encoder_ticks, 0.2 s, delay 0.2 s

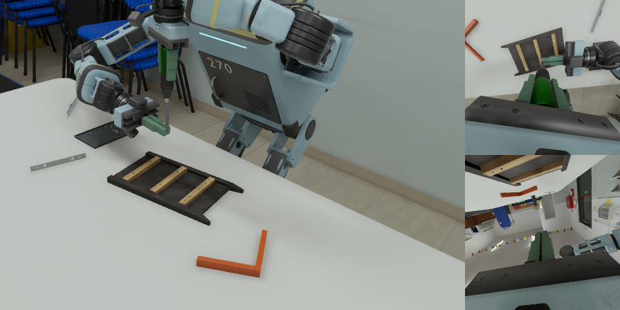R joints 88 33 -74 105 -50 25 -68, 470 70 907, -1 100 -10, -100 -1 0, 2. L joints 143 24 -84 96 112 -102 56, 471 80 1060, 0 -1 -100, -33 -94 1, 31. Torso joints 342. Base. Camera 1222 830 1461, -70 -51 -50, -62 78 8
3053,2423,1211,3243,1479,2331,1279,2,3678,2325,1090,3141,3321,891,2680,31,342,0,0,2048

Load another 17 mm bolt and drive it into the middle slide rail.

3049,2422,1216,3244,1482,2334,1274,0,3681,2323,1093,3136,3323,886,2678,0,342,0,0,2048
